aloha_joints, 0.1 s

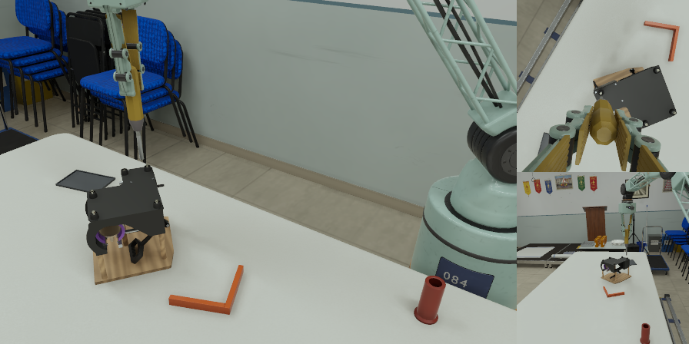R joints 60 33 69 2 78 6, 469 -742 1153, 1 2 -100, 92 39 2, 31. Torso joints 6. Base. Camera 1096 10 1461, -73 -47 -49, -55 83 2
[1.048, 0.584, 1.209, 0.029, 1.360, 0.112, 0.18, 0.006, 0.000, 0.000, 0.000]

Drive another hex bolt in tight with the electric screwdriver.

[1.048, 0.581, 1.212, 0.029, 1.359, 0.112, 0.00, 0.006, 0.000, 0.000, 0.000]
